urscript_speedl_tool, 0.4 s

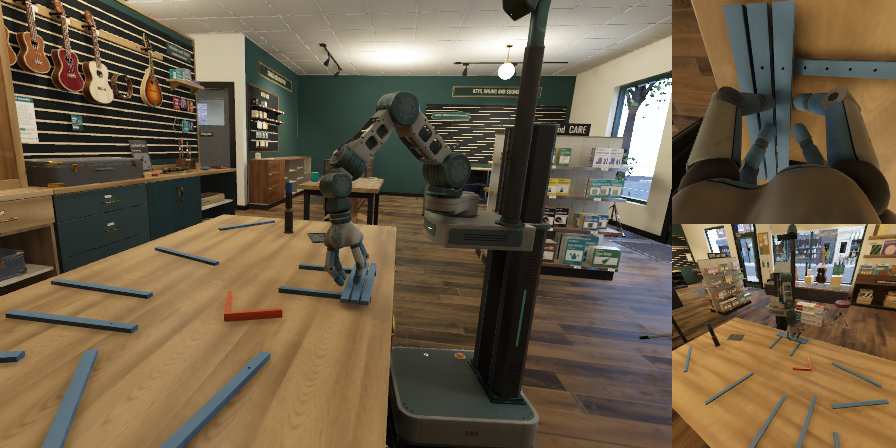R 51 358 952, 19 98 -5, -56 14 82, 42, tips 0 -30 157, 31 0 158, 0 31 157, -30 0 157. Base. Camera 398, 1 21 98, 100 -4 0

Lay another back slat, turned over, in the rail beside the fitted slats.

speedl(in_tool([-0.003, -0.013, -0.053, -0.10, 0.08, 0.00]), a=5)
rq_move(169)
set_thumb([0.000, -0.015, 0.002])
set_index([0.018, 0.000, 0.000])
set_middle([0.000, 0.017, 0.001])
set_ring([-0.017, 0.000, -0.001])
set_base([0.000, 0.000, 0.000])
